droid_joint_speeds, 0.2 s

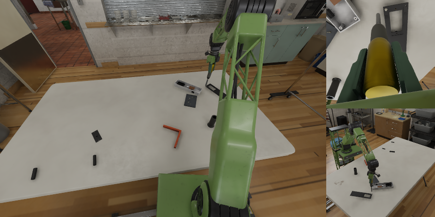R joints 9 46 78 -8 61 -48, 957 -175 188, -10 -9 -99, 68 -73 0, 34. Torso joints 587. Base. Head 2 48. Camera 19 197 747, 67 2 -74, 3 -100 0

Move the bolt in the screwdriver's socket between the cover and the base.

[-0.02, 0.00, -0.06, 0.01, 0.06, 0.01, 1.00, 0.000, 0.000, 0.000, 0.00, 0.00, 0.00]
